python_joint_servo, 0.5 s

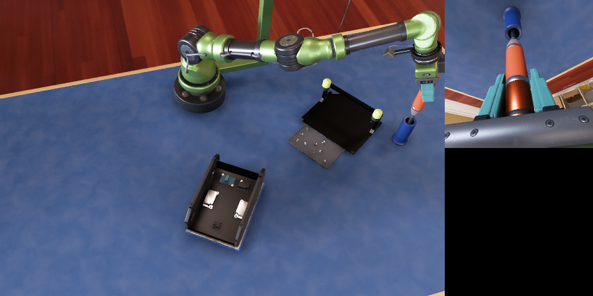R joints -38 69 91 37 -116 103 -14, 342 555 222, 19 34 -92, -85 52 1, 34. Camera 962 -178 1086, -55 15 -82, 26 97 0
arm.servo_j([-0.665, 1.208, 1.586, 0.654, -2.031, 1.794, -0.236])
arm.gripper.move(0.034)

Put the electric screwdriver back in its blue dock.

arm.servo_j([-0.667, 1.258, 1.562, 0.663, -2.015, 1.754, -0.212])
arm.gripper.move(0.000)
